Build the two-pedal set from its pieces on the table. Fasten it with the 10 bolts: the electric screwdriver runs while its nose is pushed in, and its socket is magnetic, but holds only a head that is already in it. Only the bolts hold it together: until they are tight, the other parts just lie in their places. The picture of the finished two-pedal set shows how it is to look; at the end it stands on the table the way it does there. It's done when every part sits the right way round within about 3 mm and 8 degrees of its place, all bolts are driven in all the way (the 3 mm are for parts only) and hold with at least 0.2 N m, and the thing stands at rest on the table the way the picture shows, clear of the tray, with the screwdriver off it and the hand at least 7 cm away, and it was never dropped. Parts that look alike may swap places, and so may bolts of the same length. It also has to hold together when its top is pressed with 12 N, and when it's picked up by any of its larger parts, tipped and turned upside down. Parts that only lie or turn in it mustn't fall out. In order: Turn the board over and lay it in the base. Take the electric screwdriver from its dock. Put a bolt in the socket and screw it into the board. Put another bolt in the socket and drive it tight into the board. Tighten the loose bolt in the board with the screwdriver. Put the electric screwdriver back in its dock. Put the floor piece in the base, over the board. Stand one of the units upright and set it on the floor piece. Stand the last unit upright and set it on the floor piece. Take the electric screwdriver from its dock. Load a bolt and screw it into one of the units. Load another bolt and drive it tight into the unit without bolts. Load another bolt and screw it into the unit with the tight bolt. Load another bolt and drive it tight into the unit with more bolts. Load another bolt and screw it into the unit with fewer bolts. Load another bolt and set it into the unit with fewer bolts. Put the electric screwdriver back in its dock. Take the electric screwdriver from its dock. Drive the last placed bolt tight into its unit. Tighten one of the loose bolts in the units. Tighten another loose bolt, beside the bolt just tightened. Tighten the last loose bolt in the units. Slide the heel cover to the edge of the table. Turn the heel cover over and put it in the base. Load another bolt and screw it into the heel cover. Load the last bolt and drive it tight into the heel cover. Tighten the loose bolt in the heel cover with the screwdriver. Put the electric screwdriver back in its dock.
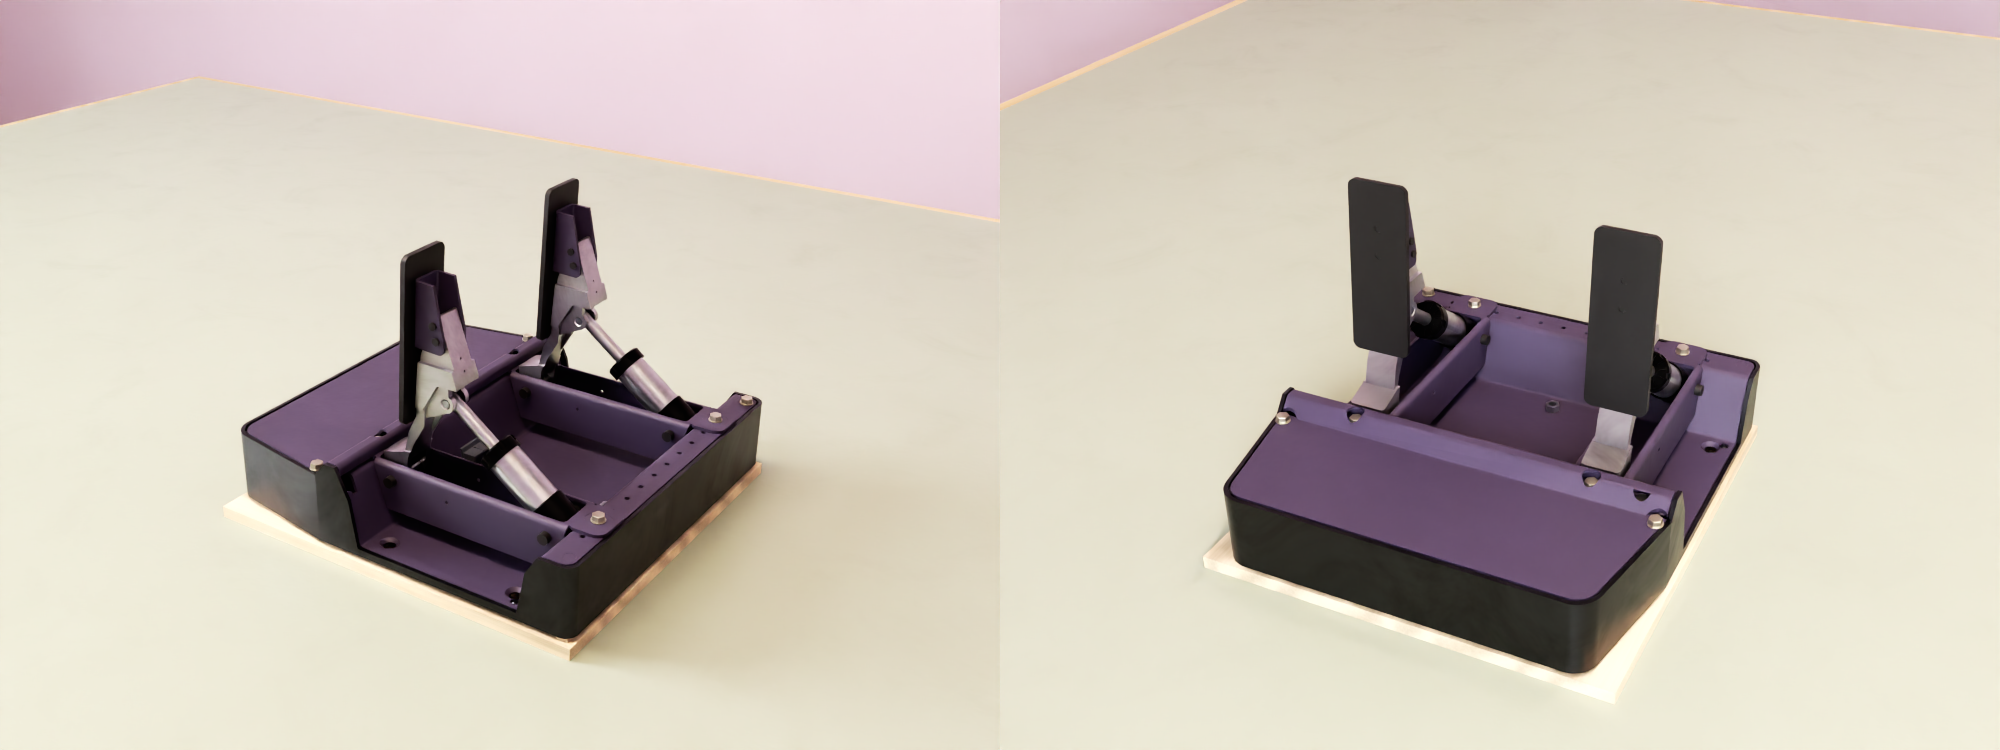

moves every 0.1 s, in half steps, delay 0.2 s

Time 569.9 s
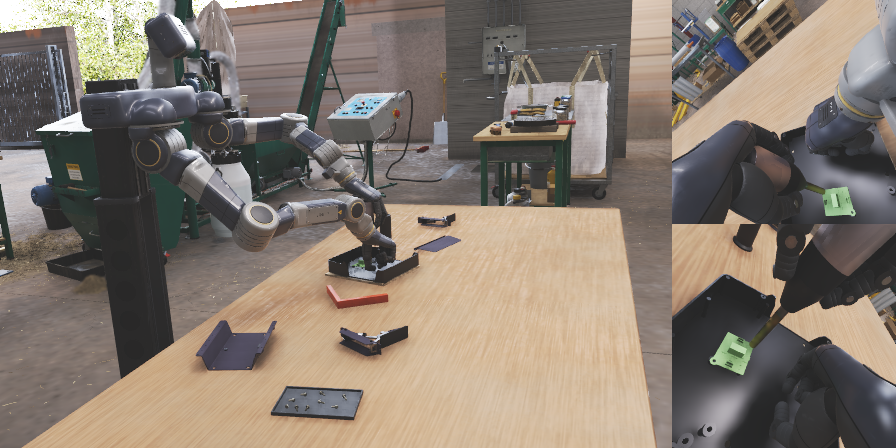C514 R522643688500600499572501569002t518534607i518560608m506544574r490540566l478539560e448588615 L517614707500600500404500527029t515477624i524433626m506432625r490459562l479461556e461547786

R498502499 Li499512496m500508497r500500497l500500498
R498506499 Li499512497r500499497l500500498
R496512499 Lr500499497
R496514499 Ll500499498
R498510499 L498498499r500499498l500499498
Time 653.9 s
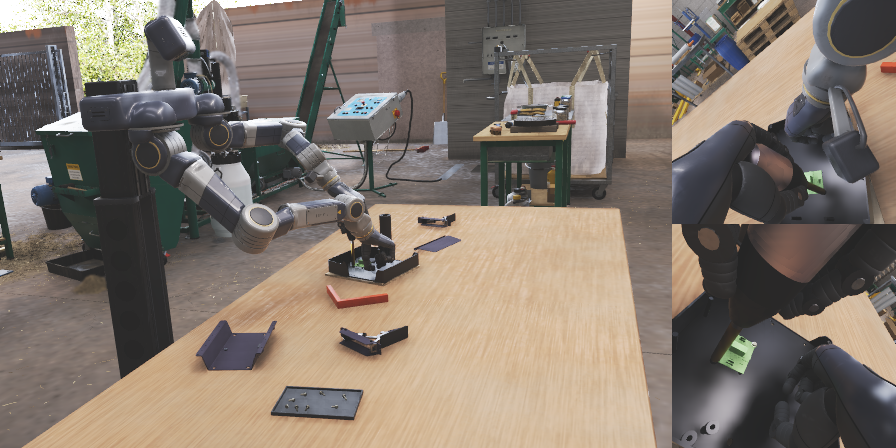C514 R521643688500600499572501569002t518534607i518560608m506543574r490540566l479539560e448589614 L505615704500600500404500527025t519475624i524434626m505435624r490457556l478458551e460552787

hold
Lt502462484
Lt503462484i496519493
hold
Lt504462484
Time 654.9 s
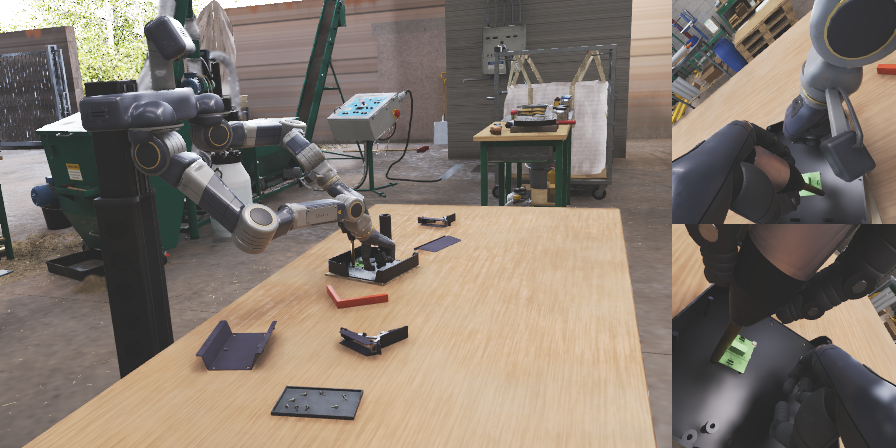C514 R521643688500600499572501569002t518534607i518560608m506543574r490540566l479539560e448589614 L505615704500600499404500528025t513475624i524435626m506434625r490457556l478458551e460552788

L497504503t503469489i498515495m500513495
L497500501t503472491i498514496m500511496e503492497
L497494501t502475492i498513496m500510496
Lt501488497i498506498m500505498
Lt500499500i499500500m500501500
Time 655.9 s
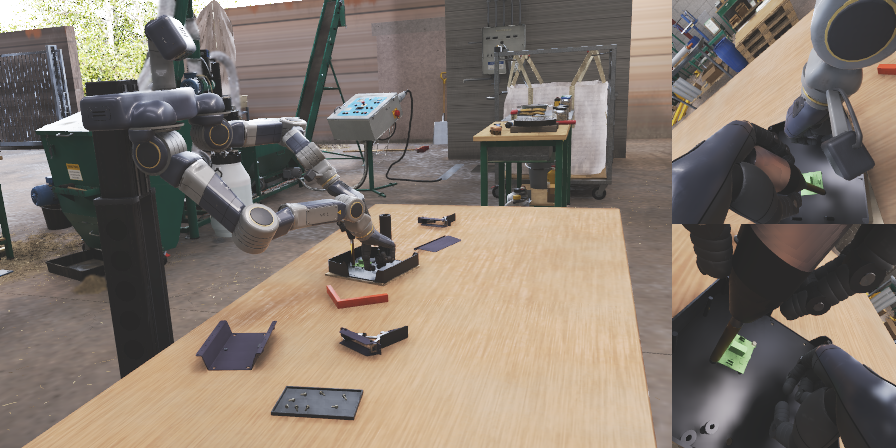C514 R521643688500600499572501569002t518534607i518560608m506543574r490540566l479539560e448589614 L505614704501600500404500528030t514477624i524432626m506432625r490457556l478458551e460550788

Li498512497r500500497l500500498
R498502499 Lt502478494r500500497l500500498
R498506499 Lr500499497l500500498
R498512499 Lr500499497
R497514501 Ll500499498
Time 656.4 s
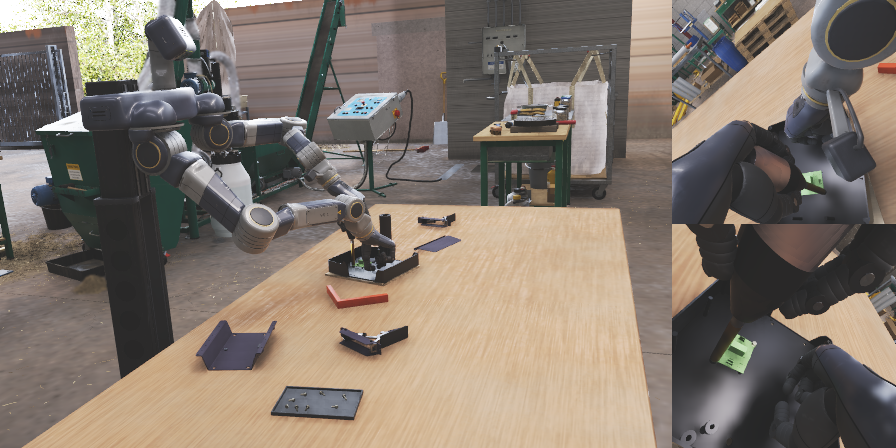C514 R522644688500600499572501569002t518534607i518560608m506543574r490540566l479539560e448589614 L505614704500600501404500528027t515475624i524434626m506433625r490460560l479460555e460550787

R497510501 Lr500499498l500499498
L498498499
R498504499 L498490499
Ri500501501 L498478499t501478494r499499499l500499499
R498498499 L498462499
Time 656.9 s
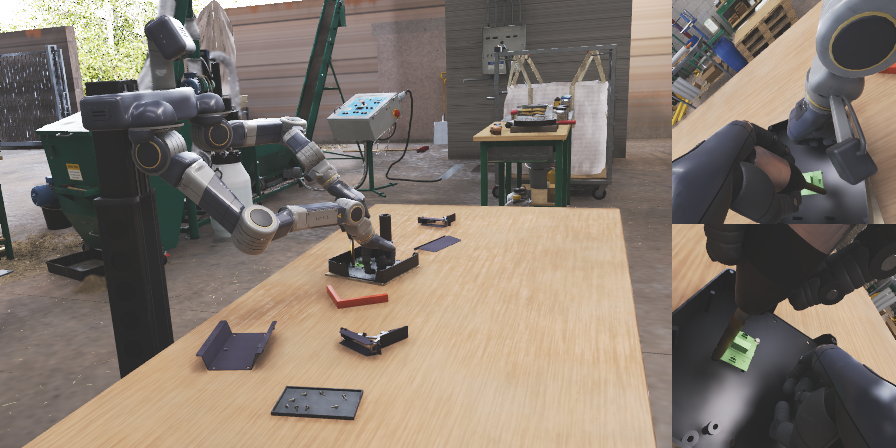C514 R522646688500600499572500569001t518534606i518559607m506543574r490540566l479539560e448590615 L505614704500600501404500528027t515475624i524434626m506433625r490458557l478459552e460550787

R496490499 L498454499
R498486499 L499462497
R499486497
R498490499 L497492497
Le503492497
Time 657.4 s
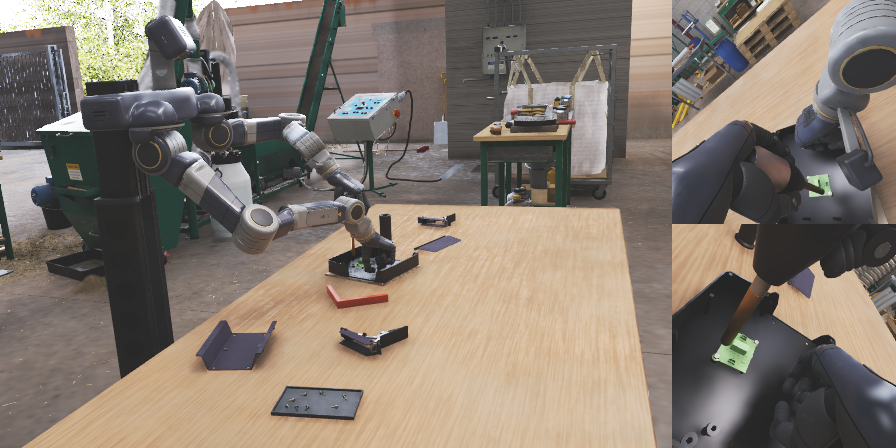C514 R522644688500600499572501569002t518535606i518560608m506543574r490540566l479539560e448589615 L505606704500600501404500528027t514475624i524434626m506433625r489457556l478458551e460546788

Re503498499
R497498497
hold
hold
L498498499
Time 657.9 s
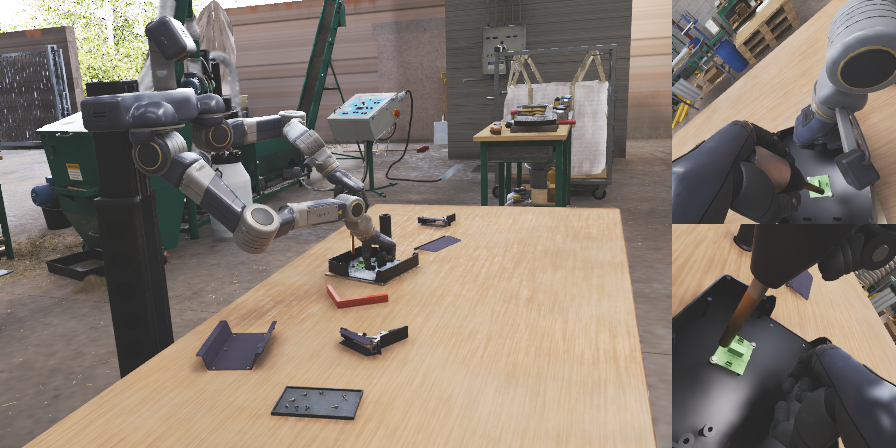C514 R522643688500600499572501569002t518535606i518560608m506543574r490540566l479539560e448589614 L505605704500600501404500528027t514475624i524434626m506433625r489457556l478458551e460544788

hold
hold
hold
hold
hold
hold
hold
hold
hold
hold
hold
hold
hold
hold
hold
hold
hold
hold
hold
hold
hold
hold
hold
hold
hold
hold
hold
hold
hold
hold
hold
hold
hold
hold
hold
hold
hold
hold
hold
hold
hold
hold
Li498511497
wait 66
L502496501
L528496505
L557496513
L557504513
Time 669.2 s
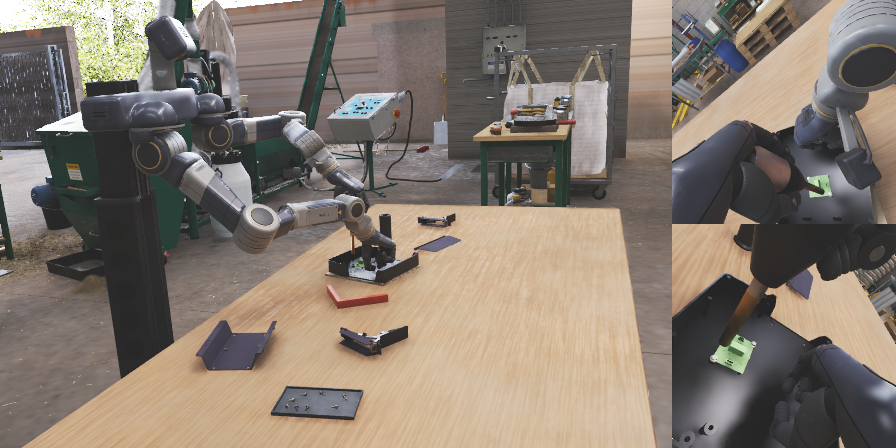C514 R522643688500600499572501569002t518535606i518560608m506543574r490540566l479539560e448589614 L505606704500600501404500528027t514475624i524434626m506433625r489457556l478458551e460544788

L539514509
L518512504498500499500
hold
hold
hold
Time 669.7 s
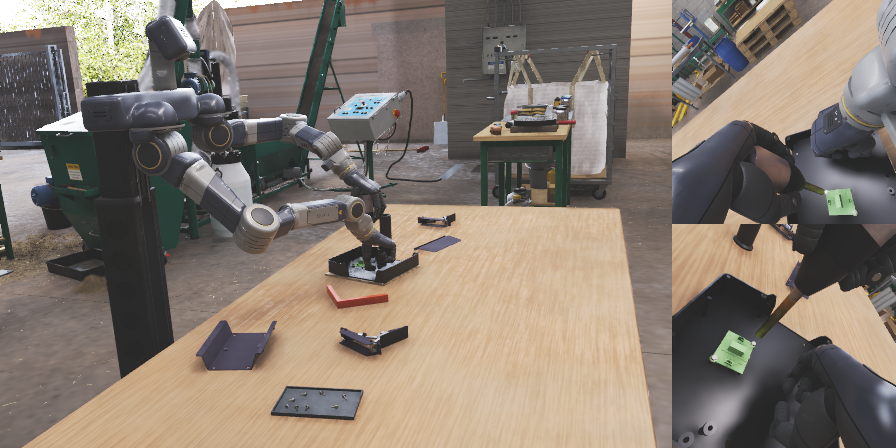C514 R522643688500600499572501569002t518535607i518560608m506543574r490540566l479539560e448589614 L517608707500600500404499528027t514475624i524434626m506433625r489457556l478458551e461547787

hold
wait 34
Li499510497
hold
hold
hold
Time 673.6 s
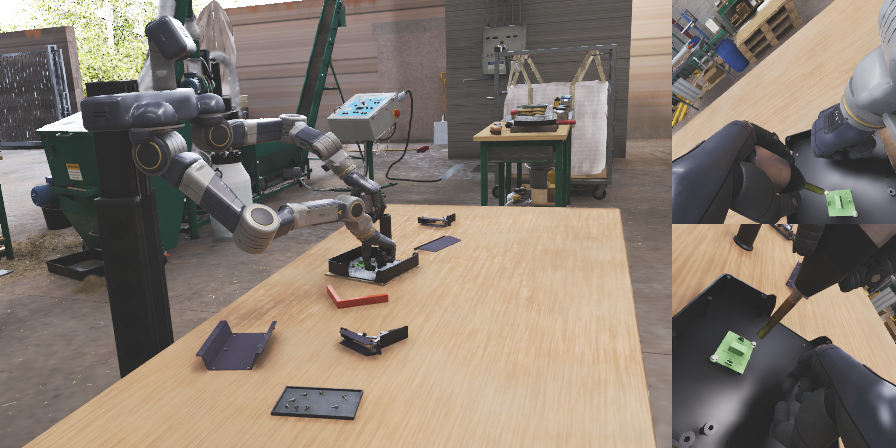C514 R522643688500600499572501569002t518535606i518560608m506543574r490540566l479539560e448589614 L517608707500600500404500528027t514475624i525434626m506433625r489457556l478458551e461547787

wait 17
Li498510497
hold
hold
hold
hold
hold
hold
hold
hold
hold
hold
hold
hold
hold
hold
hold
hold
Lt503478493
hold
hold
hold
Lt502478494i498511497
hold
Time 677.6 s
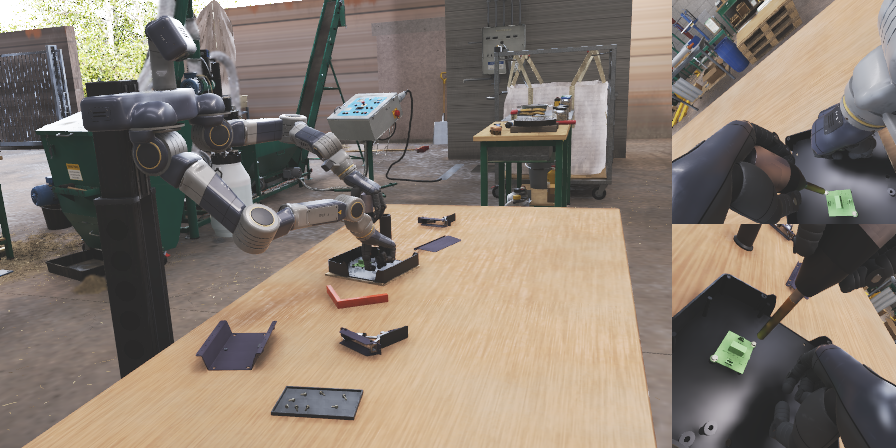C514 R522643688500600499572501569002t518535607i518560608m506543574r490540566l479539560e448589614 L517608707500600500404500528027t514475624i525434626m506433625r489457556l478458551e461547787

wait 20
Lt501478493
hold
hold
hold
hold
hold
hold
hold
hold
hold
Lt502478494
hold
L498500499
L496506499
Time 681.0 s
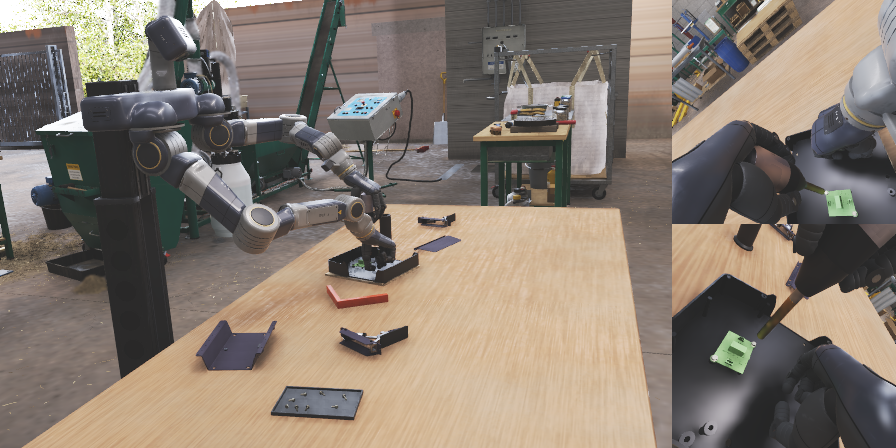C514 R522643688500600499572501569002t518535607i518560608m506543574r490540566l479539560e448589614 L517608707500600500404500528027t514475624i525434626m506433625r489457556l478458551e461547787

L496510499e504502495
L498512499
L498510499
L498506499
L496504499
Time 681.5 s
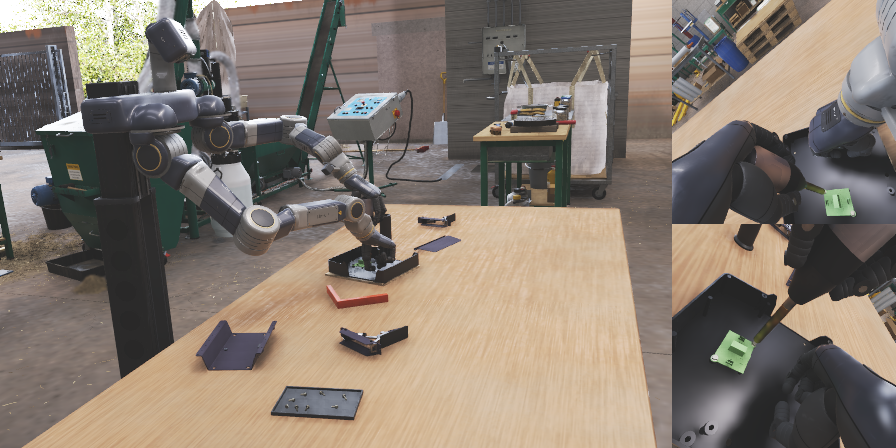C514 R522643688500600499572501569002t518535607i518560608m506543574r490540566l479539560e448590614 L517611707500600500404500528027t514475624i525434626m506433625r489457556l478458551e461548787

L498500499
L498498499m500510496
hold
hold
hold
Lt503478493
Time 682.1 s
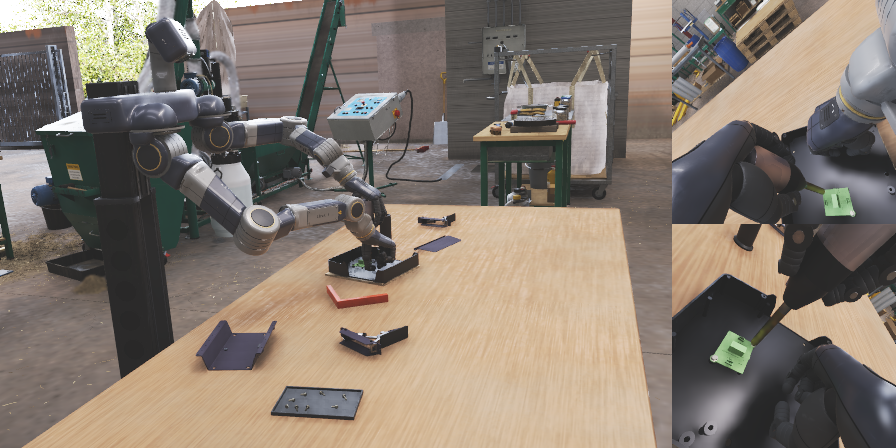C514 R522643688500600499572501569002t518535607i518560608m506543574r490540566l479539560e448590614 L517613707500600500404500528027t514475624i525434626m506433625r489457556l478458551e461549787

hold
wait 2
L498498499t503472491i497514496m500512495
L498502499t504462484i496519493m499517492
L496506499
L496506499t504461483i497520493m499518492
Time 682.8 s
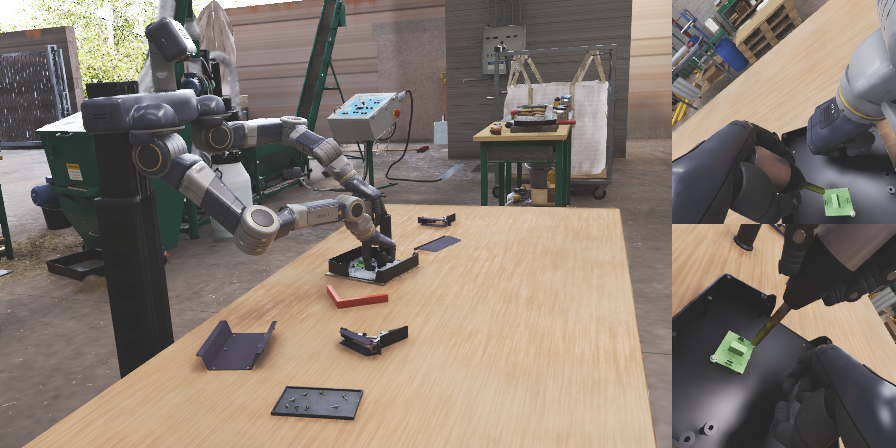C514 R522643688500600499572501569002t518535607i518560608m506543574r490540566l479539560e448590614 L517613707500600500404500528026t515475624i525434626m506433625r489457556l478458551e461549787

L497508501
L499510502
L498510499
L498510499
hold
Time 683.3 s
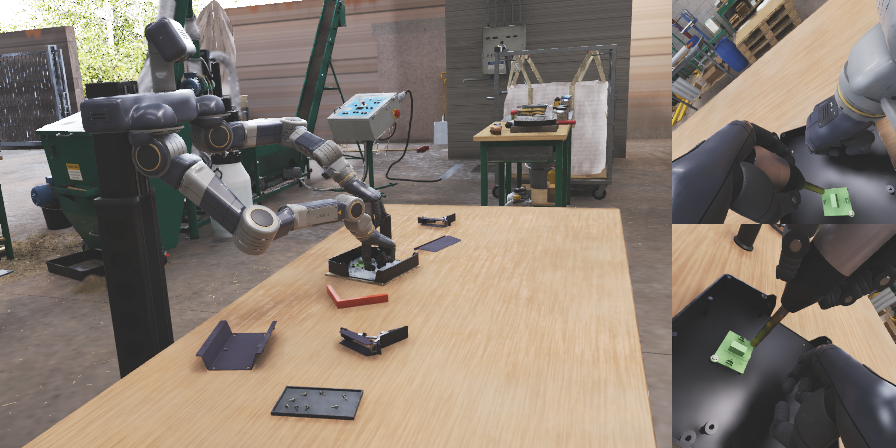C514 R522643688500600499572501569002t518535606i518560608m506543574r490540566l479539560e448590614 L517614707500600500404500528025t514474624i524434626m506433625r489457556l478458551e461550787

L497510501
L497510501
L497510501
L497510501
L497510501
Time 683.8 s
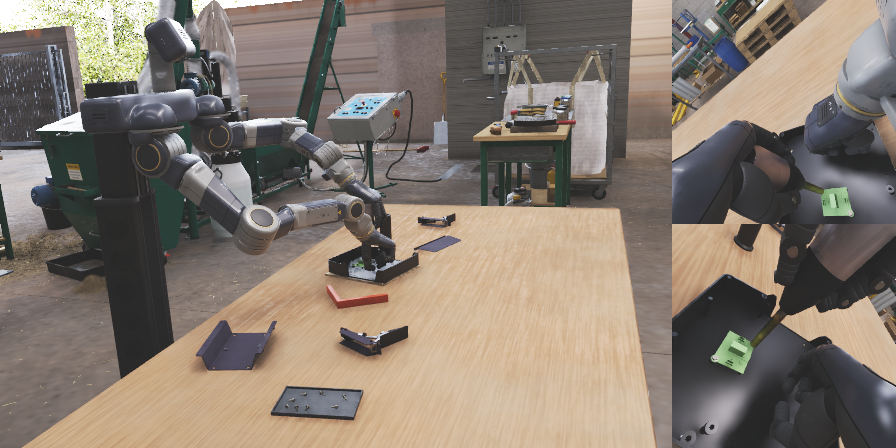C514 R522643688500600499572501569002t518535606i518560608m506543574r490540566l479539560e448590614 L517615707500600500404500528025t514474624i524434626m506433625r489457556l478458551e461551787

L497510501
L497512501
hold
hold
hold
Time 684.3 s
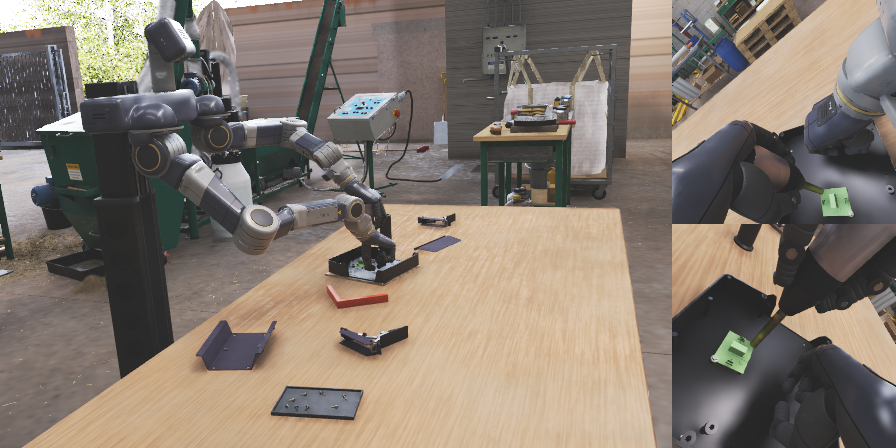C514 R522643688500600499572501569002t518535607i518560608m506543574r490540566l479539560e448590614 L517615707500600500404500528025t514474624i524434626m506434625r489457556l478458551e461551787

hold
hold
hold
hold
Lt499461483i497521493m500515494
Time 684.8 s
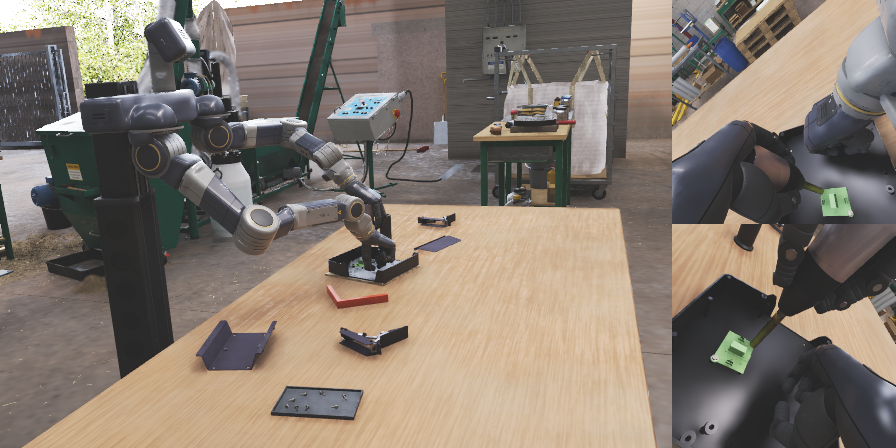C514 R522643688500600499572501569002t518535607i518560608m506543574r490540566l479539560e448590614 L517615707500600500404500528025t515474624i524434626m505434624r489457556l478458551e461551787

Lt493461483m501512494
Lt491461483m501511495
Lt493461483m501513494
L498510499t499462484m500517493
Li497519494
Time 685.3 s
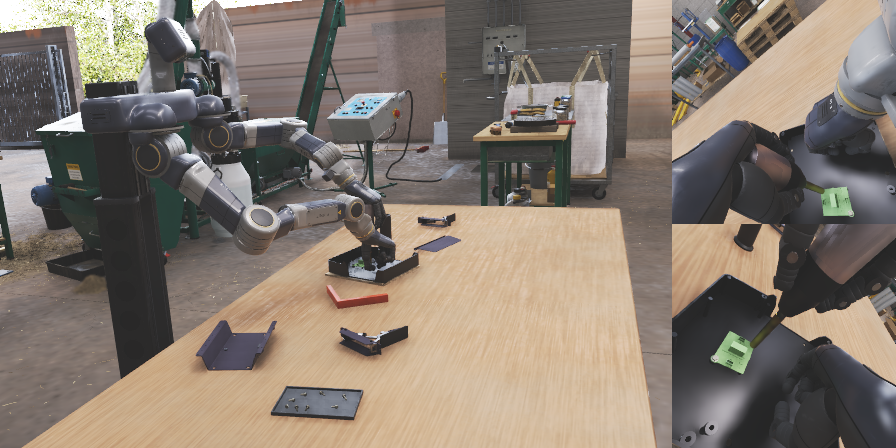C514 R522643688500600499572501569002t518535607i518560608m506543574r490540566l479539560e448590614 L517615707500600500404500527025t514474624i524434626m506433625r489457556l478458551e461551787

hold
Lt505461484
hold
Lt506461484
hold
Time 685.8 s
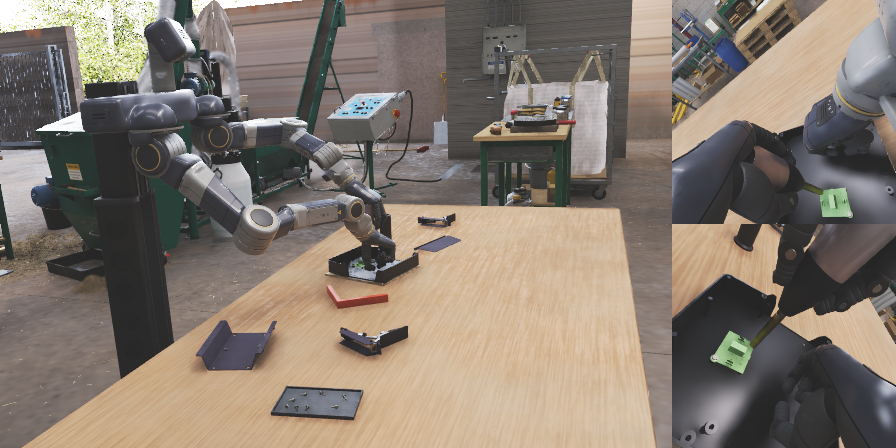C514 R522643688500600499572501569002t518535607i518560608m506543574r490540566l479539560e448590614 L517615707500600500404500528025t511474624i525435626m507433625r489457556l478458551e461551787

Lt506463484i496517494m499517493
L497508503t506467488i496515495m499514495
L497504503t506470490i497513496m499513496
L497500501t505472491i497512496m499512496
L497498501t504477493i498511497m499510496
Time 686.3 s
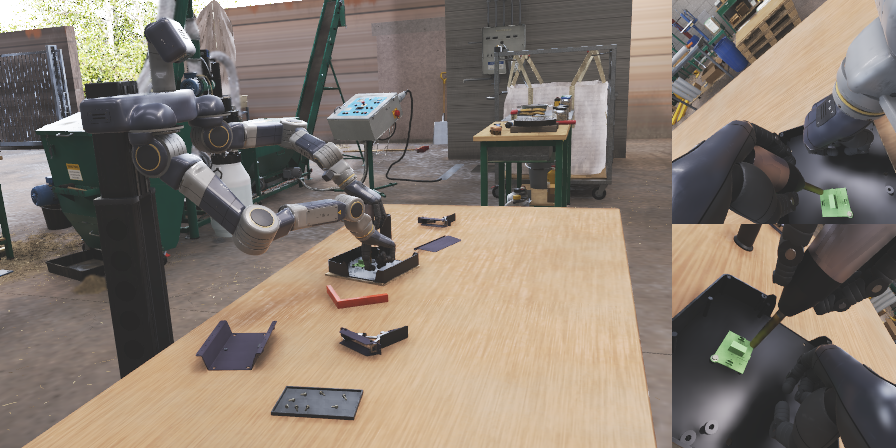C514 R522643688500600499572501569002t518535607i518560608m506543574r490540566l479539560e448590614 L517615707500600500404500528025t511474624i525435626m507433625r489457556l478458551e461551787

L497498501502500501500t501490498i499505499m500505499
Lt499500500i500499500m501500500
Lt499502500i500498500m501498500
Lt503496500i498503499m499501500r500502507l501503507
Lt503487498i498508498m499505499r501502509l501503508
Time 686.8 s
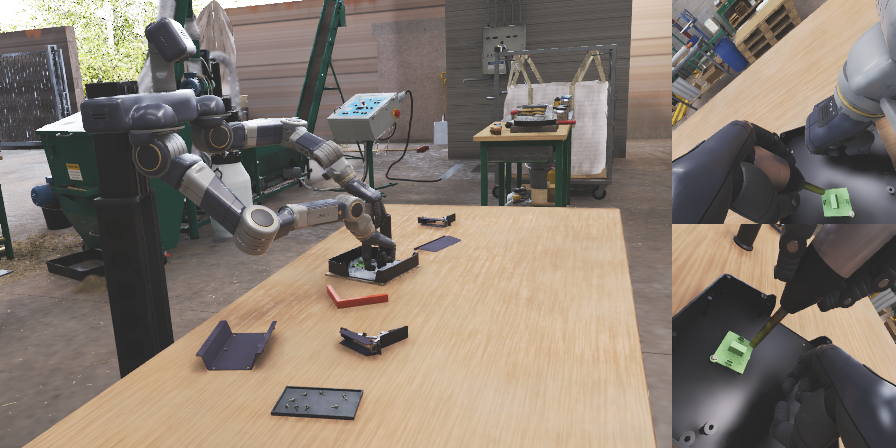C514 R522643688500600499572501569002t518535606i518560608m506543574r490540566l479539560e448590614 L517614707500600500404500528028t512476624i525434626m507432625r489457556l478458551e461551787

L496502499502500501500t504480495i498512497m499509497r500501505l501502504
Lt503476493i498514496m500510496r500499498l500499498
Lt502477494r500500497l501499497
R498504499 Lr500500497l501499498
R498508499 Lm499509497r500499497l500499498
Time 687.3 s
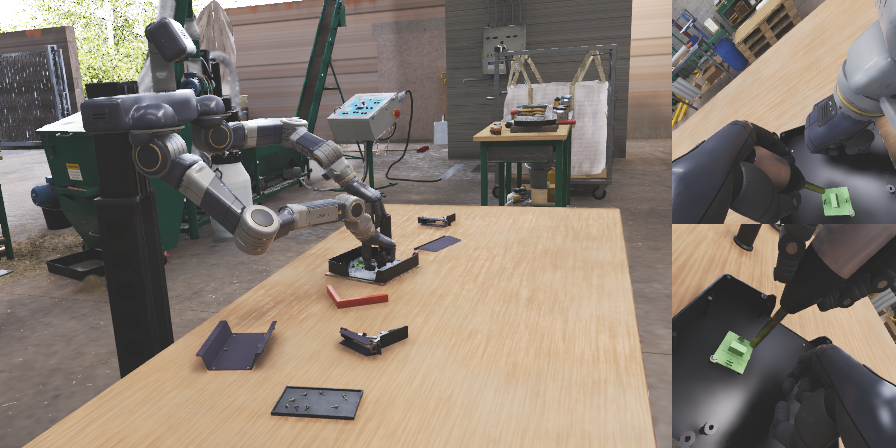C514 R522643688500600499572501569002t518535606i518560608m506543574r490540566l479539560e448590614 L517614707500600501404500528027t514475624i525434626m507433625r490459561l479460555e461551787

R498512499 Lr500499497
R498512499 Ll500500498
R497508501 Lr500499498l500499498
L497498497t503474492m500511496r501499497l500499498
Ri499500500 L496490499t503475492i497513496r500499498l500499498
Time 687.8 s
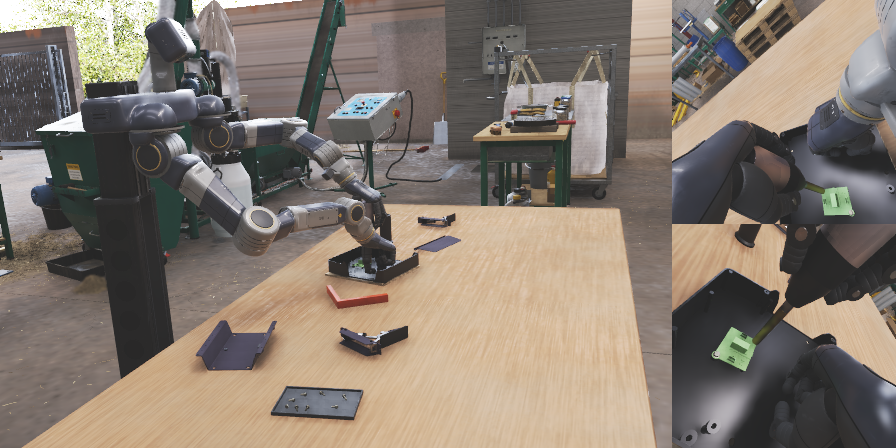C514 R522646688500600499572501569002t518535607i519560608m506543574r490540566l478539560e448591615 L517614707500600501404500528030t514478626i526433626m506433625r490459559l477459553e461550787

R498500499 L496476499t503473492i497515496m500511496r500499499
R498474499 L499462497l501500499e502474501
R498440499 L498452499
R498430499 L498464499l501500500
R496446499 L498482499
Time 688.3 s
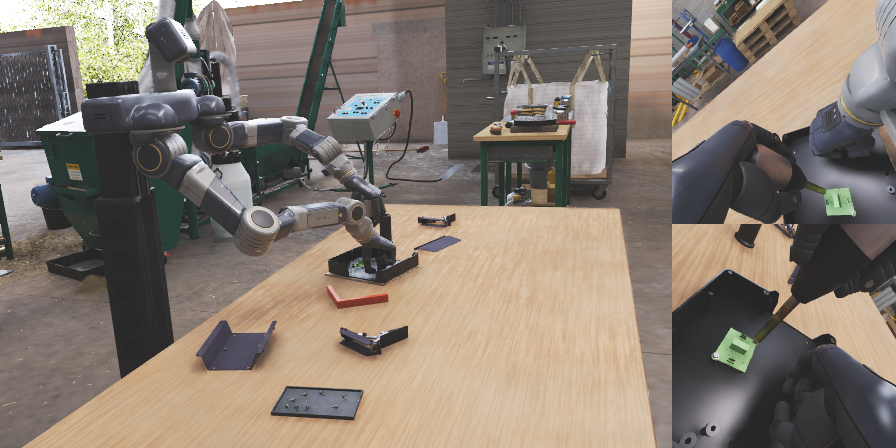C514 R522644688500600499572501569002t518535607i518559608m506543574r490540566l479539560e448590614 L517610707500600501404500528024t515474625i525435626m505434626r490457556l477458551e461548787

R498470499
hold
R498498499 Li497515496
hold
L496496499
